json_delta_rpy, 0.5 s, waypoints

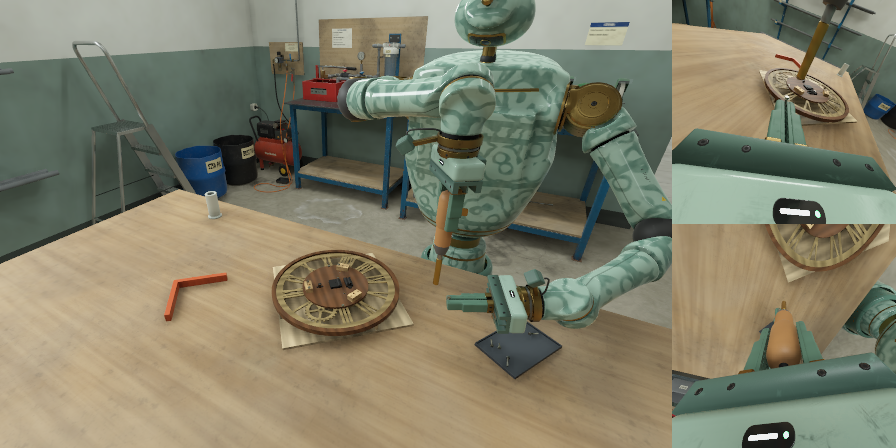R 525 48 280, 0 0 -100, -81 -58 0, 34. L 522 85 98, 35 -93 -13, -93 -36 9, 2. Base. Camera 1099 160 578, -75 -45 -49, -51 86 -1

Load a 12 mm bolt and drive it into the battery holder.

{"right": {"position": {"x": 2.2, "y": 11.5, "z": -7.0}, "rotation": {"roll": 0.1, "pitch": -0.2, "yaw": 0.0}, "grip": 0.22}, "left": {"position": {"x": 4.7, "y": -17.1, "z": -0.1}, "rotation": {"roll": -0.3, "pitch": -6.0, "yaw": -0.4}, "grip": 0.00}}
